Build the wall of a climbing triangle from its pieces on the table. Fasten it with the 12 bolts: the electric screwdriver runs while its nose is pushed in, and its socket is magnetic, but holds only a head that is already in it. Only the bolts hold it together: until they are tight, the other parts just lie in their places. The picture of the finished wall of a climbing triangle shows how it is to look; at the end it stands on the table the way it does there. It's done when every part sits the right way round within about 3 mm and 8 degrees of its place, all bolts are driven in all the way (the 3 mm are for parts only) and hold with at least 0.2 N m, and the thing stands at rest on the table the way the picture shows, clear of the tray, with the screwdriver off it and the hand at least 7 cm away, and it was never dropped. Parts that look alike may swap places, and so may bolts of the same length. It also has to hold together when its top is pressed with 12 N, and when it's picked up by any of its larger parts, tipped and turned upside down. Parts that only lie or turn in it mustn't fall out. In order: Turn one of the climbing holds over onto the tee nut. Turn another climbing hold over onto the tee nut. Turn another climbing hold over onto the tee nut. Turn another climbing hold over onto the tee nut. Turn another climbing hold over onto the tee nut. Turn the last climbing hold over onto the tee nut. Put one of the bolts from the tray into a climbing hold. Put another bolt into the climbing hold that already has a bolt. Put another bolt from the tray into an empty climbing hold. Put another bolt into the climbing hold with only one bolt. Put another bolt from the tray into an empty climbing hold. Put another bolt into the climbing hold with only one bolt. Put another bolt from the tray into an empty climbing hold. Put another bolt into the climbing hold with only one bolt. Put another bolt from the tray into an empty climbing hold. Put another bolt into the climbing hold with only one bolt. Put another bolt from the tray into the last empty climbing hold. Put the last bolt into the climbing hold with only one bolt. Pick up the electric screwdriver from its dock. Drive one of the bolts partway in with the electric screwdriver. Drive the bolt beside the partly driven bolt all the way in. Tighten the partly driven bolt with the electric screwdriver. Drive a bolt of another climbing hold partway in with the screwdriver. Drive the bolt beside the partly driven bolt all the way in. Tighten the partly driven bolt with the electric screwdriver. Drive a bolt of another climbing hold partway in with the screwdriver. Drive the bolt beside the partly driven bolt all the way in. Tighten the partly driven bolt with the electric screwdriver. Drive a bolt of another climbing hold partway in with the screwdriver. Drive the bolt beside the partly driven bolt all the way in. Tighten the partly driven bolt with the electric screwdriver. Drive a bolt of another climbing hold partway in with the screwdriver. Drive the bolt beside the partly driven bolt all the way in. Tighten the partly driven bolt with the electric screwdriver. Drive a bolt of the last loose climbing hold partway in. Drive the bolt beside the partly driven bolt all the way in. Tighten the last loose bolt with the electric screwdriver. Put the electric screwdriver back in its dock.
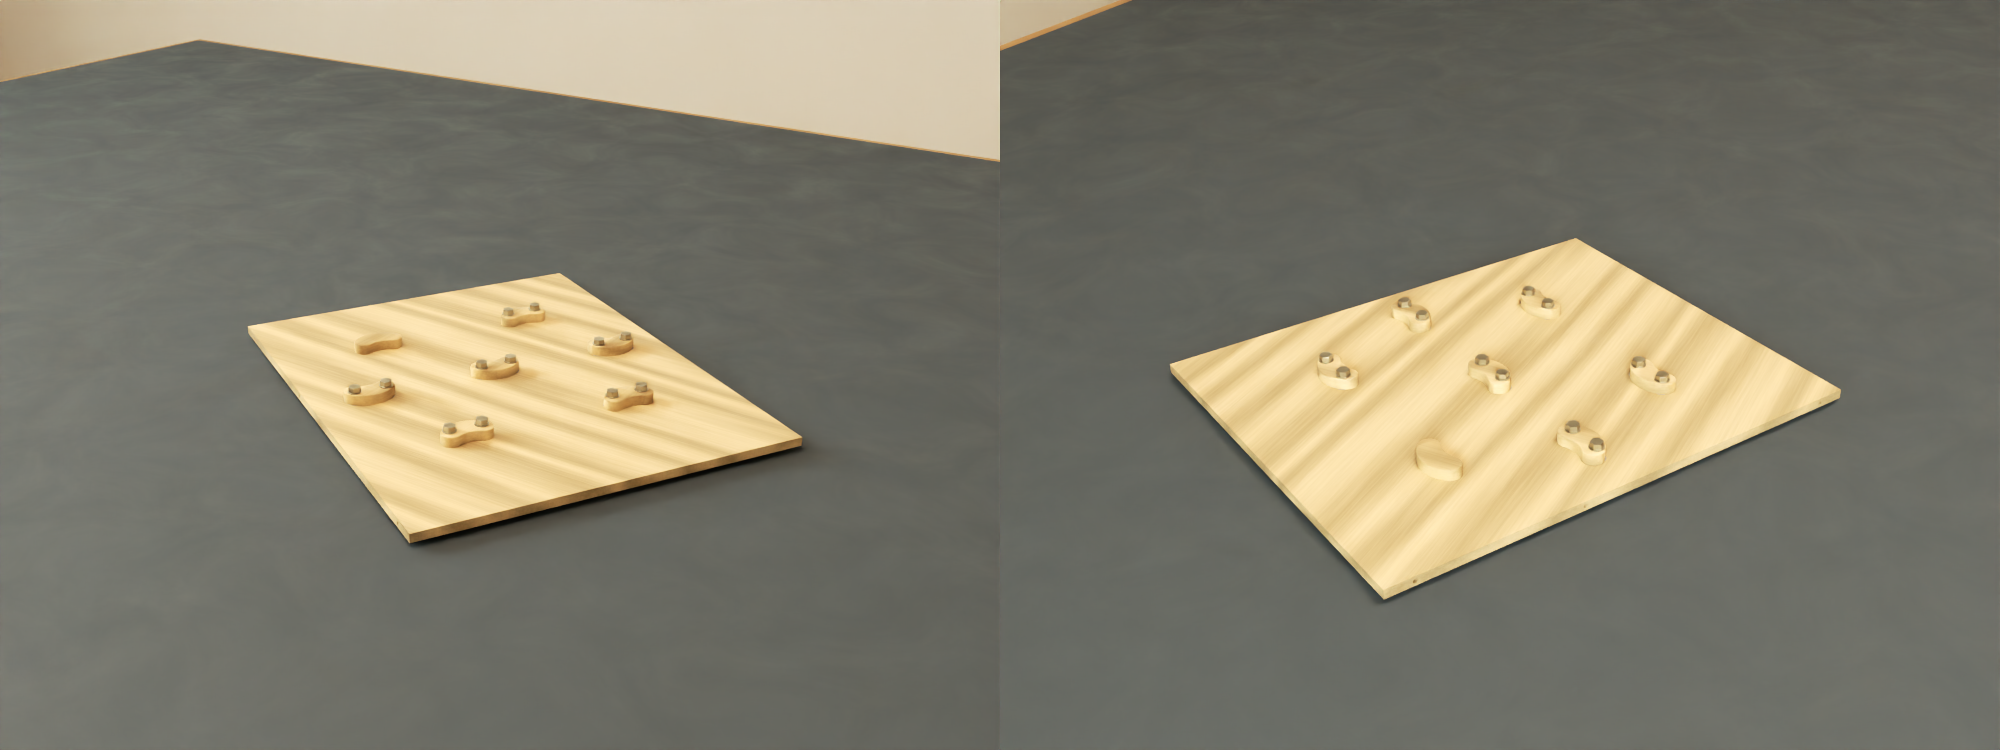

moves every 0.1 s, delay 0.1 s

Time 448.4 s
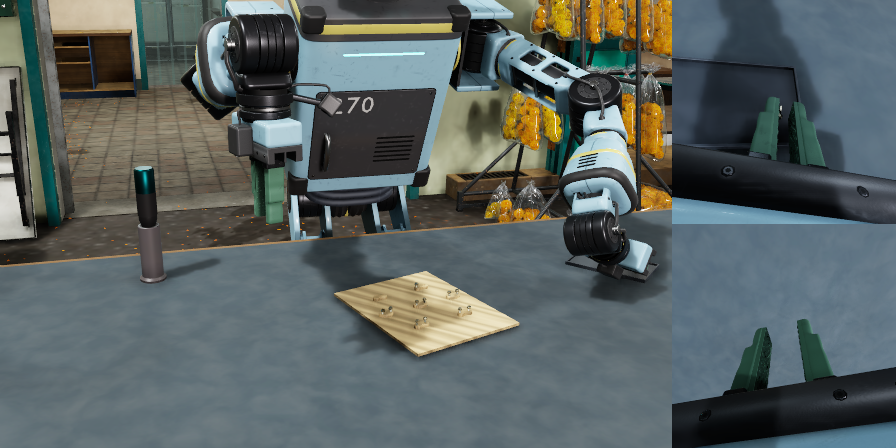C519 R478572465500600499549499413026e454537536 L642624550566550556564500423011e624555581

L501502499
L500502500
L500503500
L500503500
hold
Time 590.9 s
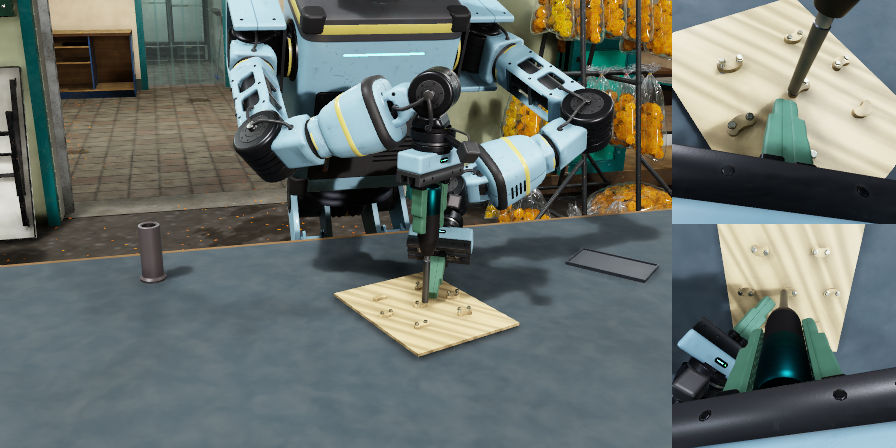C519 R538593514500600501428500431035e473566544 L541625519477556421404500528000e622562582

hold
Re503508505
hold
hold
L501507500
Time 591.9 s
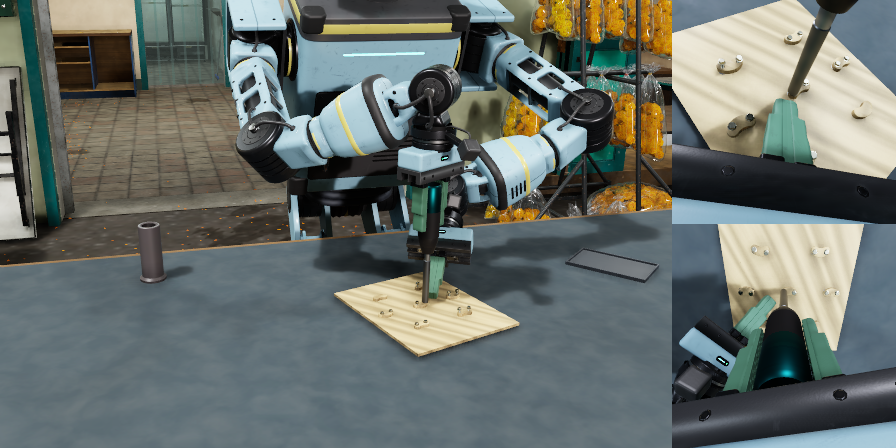C519 R538592514499600501428500431035e473566544 L541625519477556420404500528000e621562582

R496488497e492486493 L502506501
R491489494e487485492
R490496495
R494500497e491493496
R498501498
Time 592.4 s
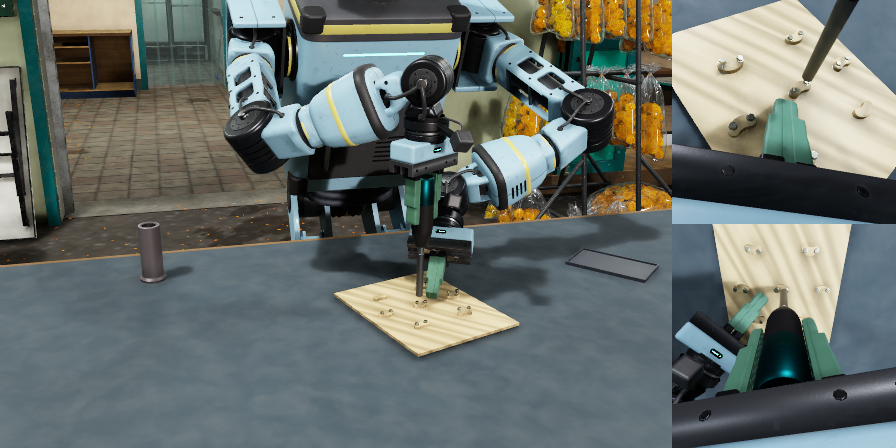C519 R534589513500600501428501431035e468560541 L541625519477556421404500528000e622562582

hold
hold
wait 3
R500501499
R499503499
R499504499
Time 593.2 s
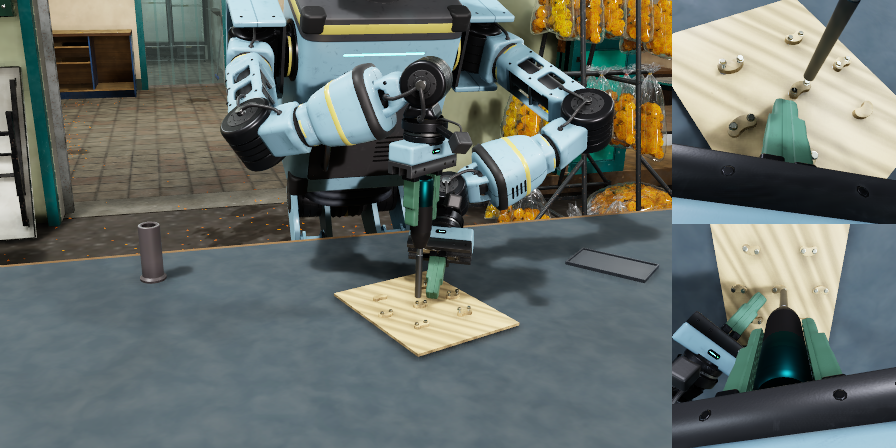C519 R534589512500600501428501431035e468560541 L541625519477556421404500528000e622562582

R500505499
R500505499
R500505500
R500506500
L501507501
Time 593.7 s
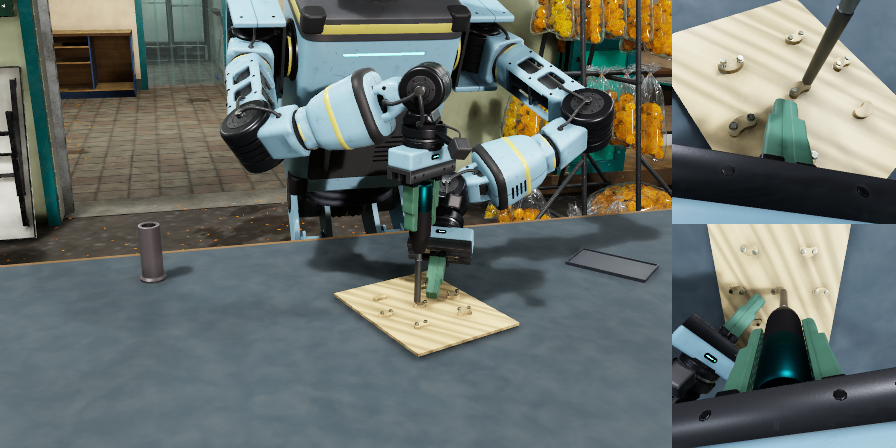C519 R534591512500600501428501431035e467561541 L541625519477556421404500528000e622562582

R500504499
R500504499
R500504499
hold
R500505499
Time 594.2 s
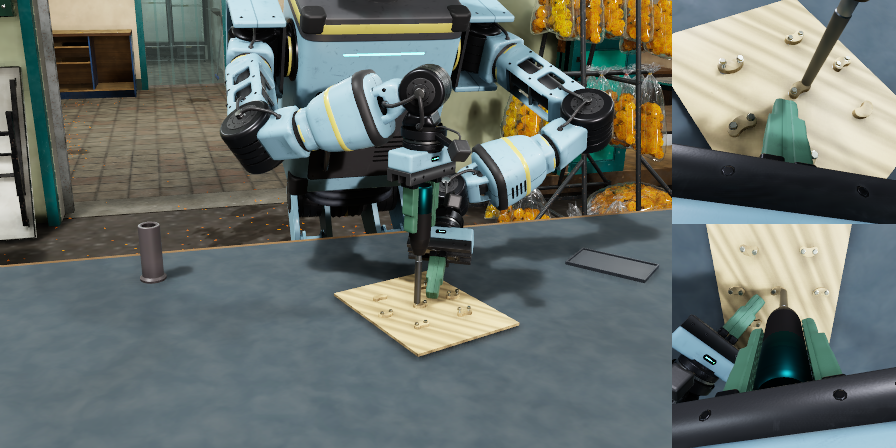C519 R534592512500600501428501431035e467561541 L541625519477556420404500528000e622562582

hold
hold
R500505500
hold
hold
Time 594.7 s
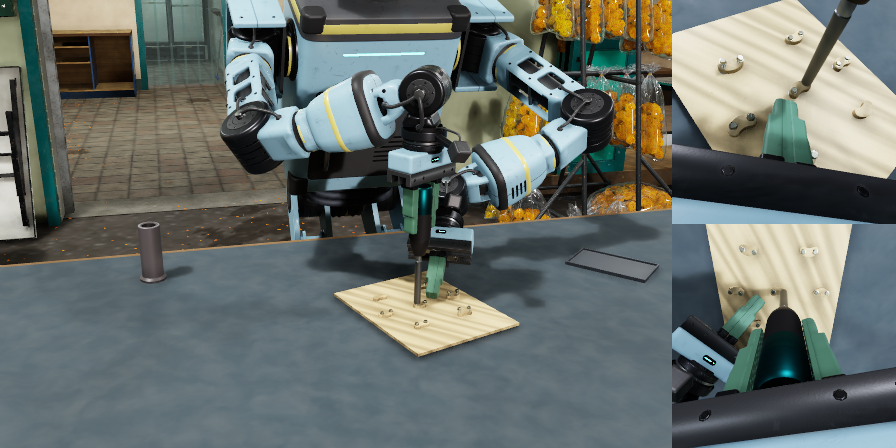C519 R534592512500600501428500431035e467562542 L541625519477556420404500528000e622562582

hold
R500505499
hold
hold
R500505499
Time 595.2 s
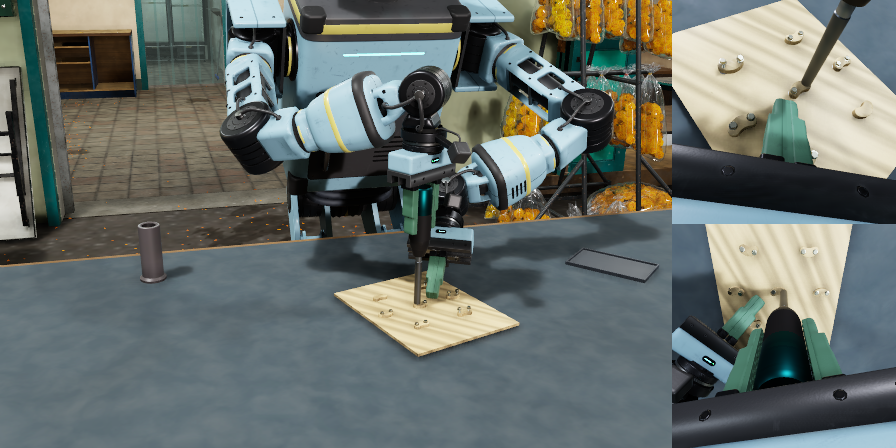C519 R534593512500600501428501431035e467562542 L541625519477556420404500528000e622562582

hold
hold
R500505500
hold
R500506499
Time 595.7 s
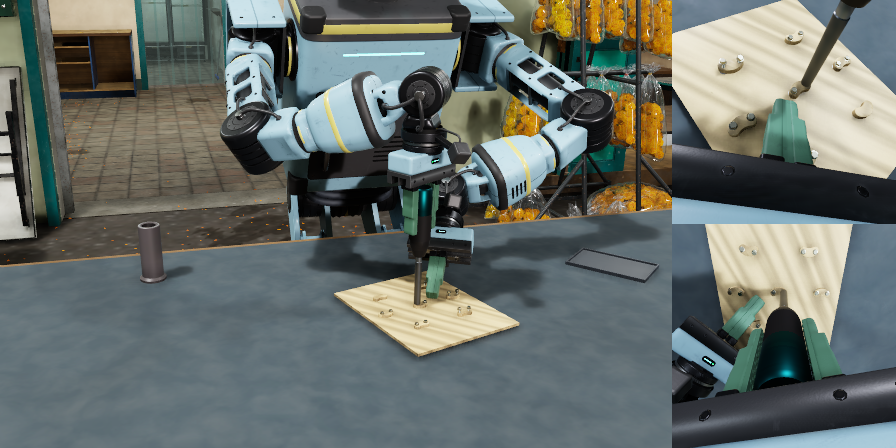C519 R534593512500600501428501431035e467562542 L541625519477556420404500528000e622562582

hold
hold
hold
hold
hold
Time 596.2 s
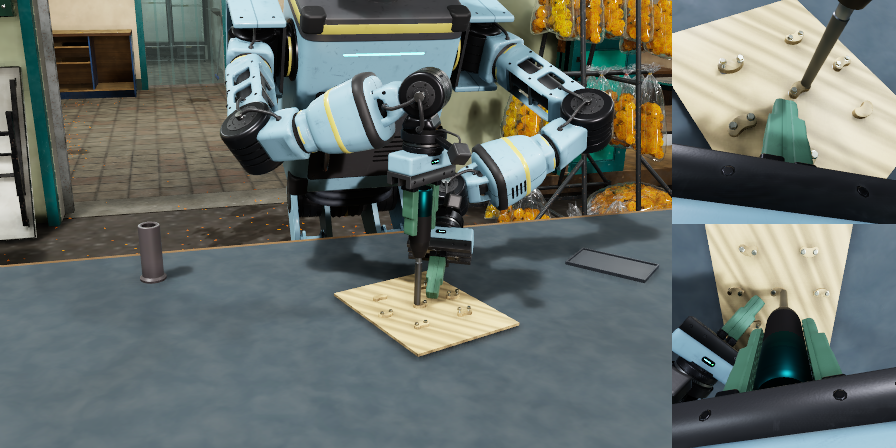C519 R534593512500600501428501431035e467562542 L541625519477556420404500528000e622562582

hold
hold
hold
Re512524512
hold
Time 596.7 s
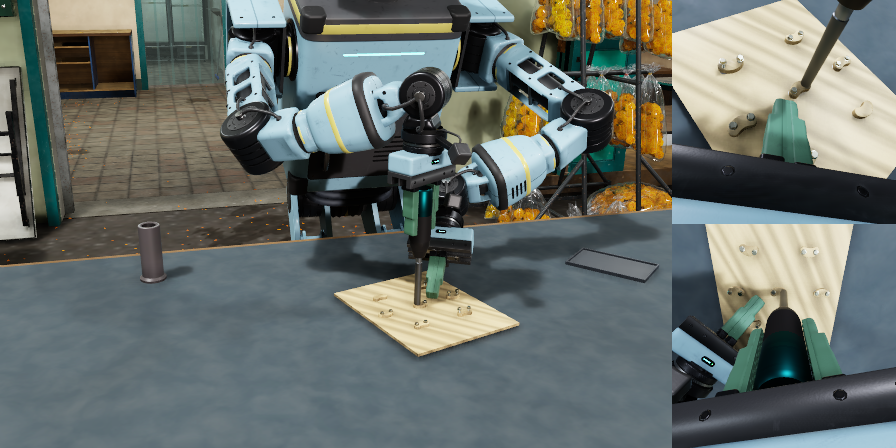C519 R534593512500600501428501430035e470565543 L541625519477556420404500528000e622562582

L501506501
hold
hold
hold
hold
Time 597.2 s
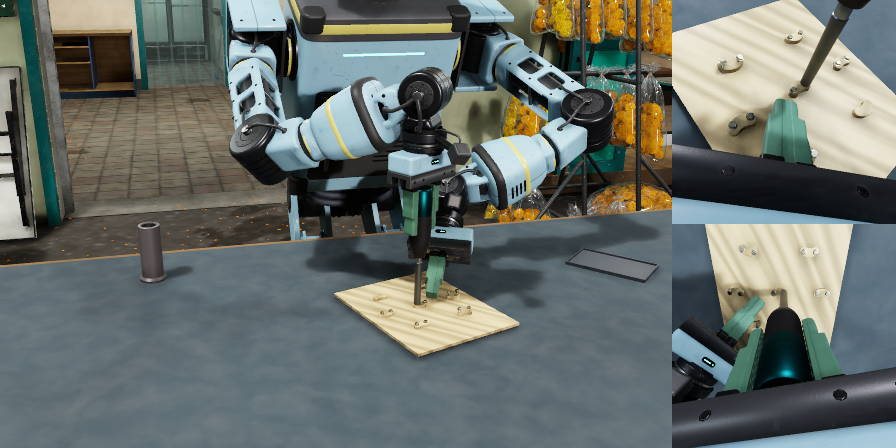C519 R534593512500600501428501431035e471567544 L541625519477556421404500528000e622562582

hold
L501507500
hold
hold
hold
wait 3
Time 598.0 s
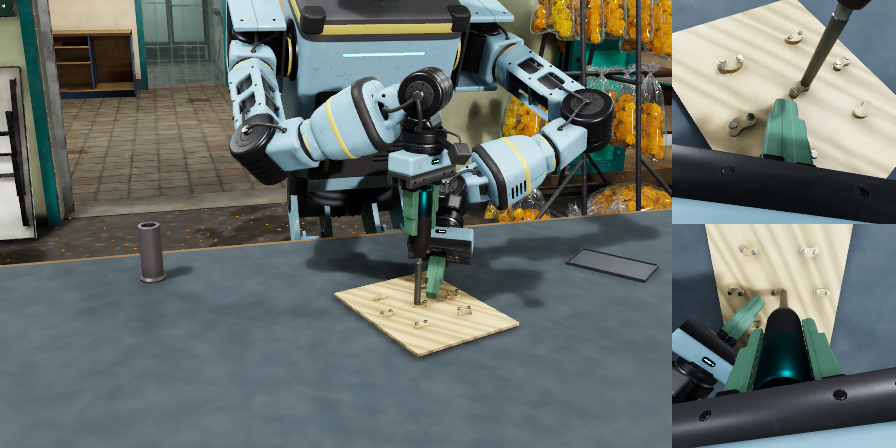C519 R534593512500600501428501431035e471567544 L541625519477556420404500528000e622562582

hold
hold
hold
hold
hold
hold
